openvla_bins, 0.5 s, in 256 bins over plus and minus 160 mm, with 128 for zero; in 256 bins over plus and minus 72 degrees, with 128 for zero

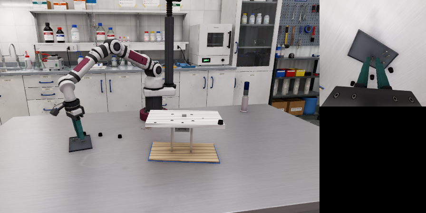R -360 134 1015, 10 92 38, -73 -19 66, 17. Camera 449, -1 -96 -28

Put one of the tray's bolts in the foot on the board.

127 136 130 128 138 131 33
